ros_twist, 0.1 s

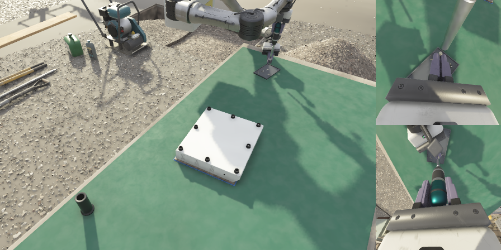R 488 51 273, 0 0 -100, 100 0 0, 31. L 485 67 80, 23 -85 -47, -96 -26 0, 2. Base. Camera 667 -1350 878, -32 63 -70, 89 45 -1

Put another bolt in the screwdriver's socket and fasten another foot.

right_twist: {linear: {x: 0.000, y: 0.000, z: 0.000}, angular: {x: 0.00, y: 0.00, z: 0.00}}
right_gripper: {position: 0.000}
left_twist: {linear: {x: 0.000, y: 0.000, z: 0.000}, angular: {x: 0.00, y: 0.00, z: 0.00}}
left_gripper: {position: 0.000}
cmd_vel: {linear: {x: 0.000, y: 0.000}, angular: {z: 0.00}}
